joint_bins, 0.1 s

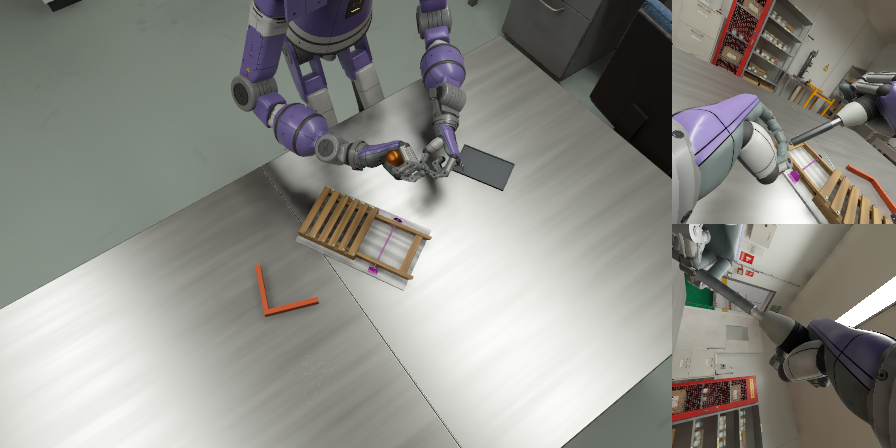R joints 15 25 -7 110 -29 18 -3, 529 -170 228, 100 -3 -4, 5 82 57, 0, tips 36 65 102, 20 37 70, 6 35 69, -9 32 63. L joints 25 11 -31 99 42 -21 38, 471 -81 106, 16 -91 -38, -98 -11 -13, 0, tips 18 -41 106, 19 -53 107, 6 -45 63, -10 -43 56. Torso joints 458. Base. Camera 899 -590 1100, -39 22 -89, 55 84 -3

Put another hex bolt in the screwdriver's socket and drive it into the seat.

127 126 129 128 128 128 127 0 128 128 128 128 128 128 128 128 128 128 128 128 128 128 128 128 128 128 128 0 128 128 128 128 128 128 128 128 128 128 128 128 128 128 128 128
